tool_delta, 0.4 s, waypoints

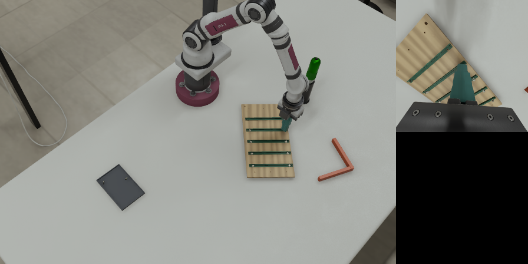R 318 1310 884, 1 100 0, 72 -1 -69, 0. Camera 1345, 0 83 55, 100 0 0

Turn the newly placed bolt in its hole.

R500500502500500418501
